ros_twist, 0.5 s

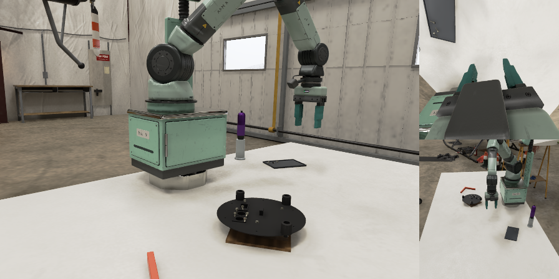R 257 350 958, 0 0 -100, 100 4 0, 60. Camera 806 -572 1091, -74 65 -19, 66 75 2

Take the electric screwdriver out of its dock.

twist: {linear: {x: -0.203, y: 0.076, z: 0.036}, angular: {x: 0.01, y: 0.00, z: 0.10}}
gripper: {position: 0.060}
